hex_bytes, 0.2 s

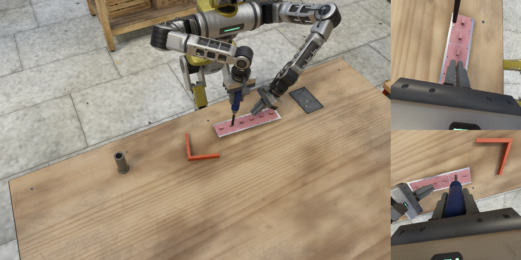R 165 899 824, 0 100 0, -94 0 -35, 32. L 264 1042 883, -56 80 -20, -34 0 94, 4. Base. Camera 1876, 0 80 60, 100 0 0

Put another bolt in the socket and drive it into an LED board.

7DC65878A800800800FFF6697D168C8315FF7A9ED5800800800
